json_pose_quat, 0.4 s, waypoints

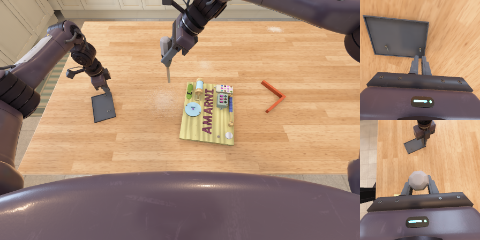R 566 50 270, 0 60 -80, 100 0 0, 34. L 602 344 36, -1 0 -100, 94 34 -1, 8. Base. Head 0 62. Camera 122 1 649, 46 0 -89, 0 -100 0
{"right": {"position": [0.566, 0.050, 0.270], "rotation": [0.223, -0.671, -0.671, -0.224], "gripper": 0.034}, "left": {"position": [0.602, 0.344, 0.036], "rotation": [0.001, -0.576, -0.817, 0.003], "gripper": 0.008}, "base": [0.000, 0.000, 0.000], "head": [-0.001, 1.082]}

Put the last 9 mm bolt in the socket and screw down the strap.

{"right": {"position": [0.566, 0.049, 0.270], "gripper": 0.000}, "left": {"position": [0.595, 0.348, 0.019], "rotation": [0.115, -0.571, -0.809, -0.081], "gripper": 0.009}, "head": [0.000, 1.080]}
